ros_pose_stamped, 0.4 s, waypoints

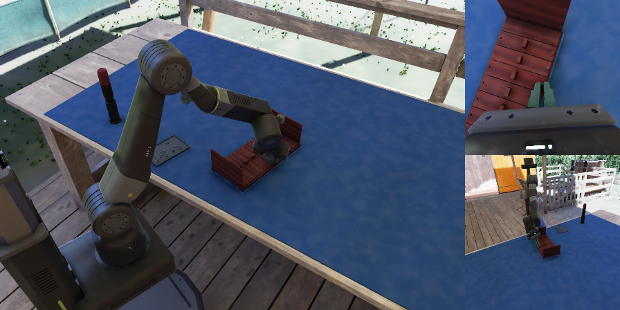R 617 -67 36, 40 23 -89, 50 -86 1, 6. Base. Camera -75 -755 958, 44 59 -68, 79 -61 -2
pose: {position: {x: 0.6167, y: -0.0668, z: 0.0357}, orientation: {x: -0.938, y: -0.254, z: -0.230, w: 0.058}}
gripper: {position: 0.0061}
base: {forward: 0.0000, left: 0.0000, turn_left: 0.000}

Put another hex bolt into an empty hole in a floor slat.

pose: {position: {x: 0.6170, y: -0.0654, z: 0.0325}, orientation: {x: -0.938, y: -0.254, z: -0.230, w: 0.058}}
gripper: {position: 0.0001}
base: {forward: 0.0000, left: -0.0001, turn_left: 0.000}
